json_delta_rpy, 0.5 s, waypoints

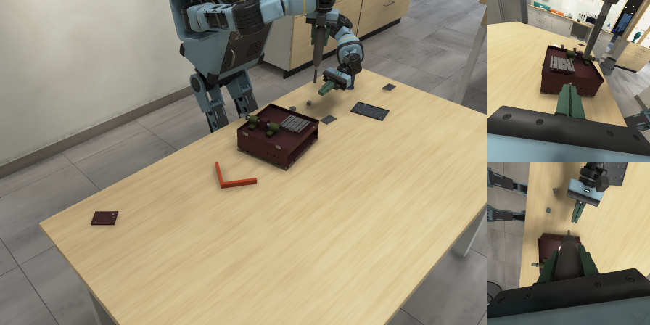R 460 4 1134, 0 0 -100, 87 49 0, 36. L 474 44 911, -2 -96 -28, -100 1 5, 2. Base. Camera 1353 -1272 1768, -56 55 -62, 70 71 0

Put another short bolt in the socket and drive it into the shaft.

{"right": {"position": {"x": -0.1, "y": 0.5, "z": 2.2}, "rotation": {"roll": -0.3, "pitch": 0.2, "yaw": 0.1}, "grip": 0.00}, "left": {"position": {"x": -15.3, "y": -32.7, "z": 14.0}, "rotation": {"roll": -11.8, "pitch": -1.8, "yaw": 0.3}, "grip": 0.00}, "base": {"forward": -0.3, "left": 0.2, "turn_left": 0.0}}
